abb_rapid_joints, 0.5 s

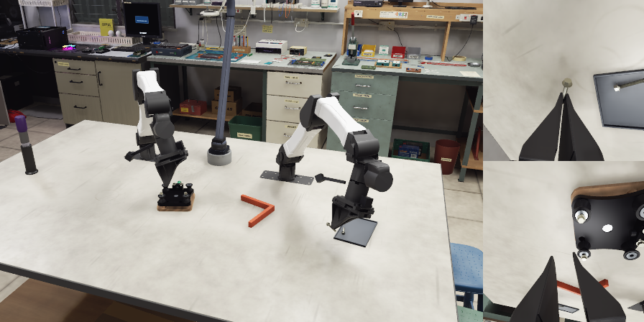R joints 38 32 67 64 77 -72, 430 -9 110, 8 35 -93, -92 -34 -21, 24. L joints -40 40 65 65 71 14, 439 534 65, 34 -15 -93, -74 58 -36, 4. Camera 1578 655 777, -86 -30 -41, -33 94 -1
T_ROB_R: MoveAbsJ [38.4,31.8,66.7,64.4,77.0,-71.9], vmax, fine, tool0;
T_ROB_R: g_MoveTo 23.7;
T_ROB_L: MoveAbsJ [-40.2,40.3,64.9,65.0,70.7,14.3], vmax, fine, tool0;
T_ROB_L: g_MoveTo 3.8;

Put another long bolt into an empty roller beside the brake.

T_ROB_R: MoveAbsJ [46.7,28.8,68.4,54.5,80.1,-89.3], vmax, fine, tool0;
T_ROB_L: MoveAbsJ [-30.3,34.4,73.2,65.0,63.4,28.8], vmax, fine, tool0;
T_ROB_L: g_MoveTo 0.0;
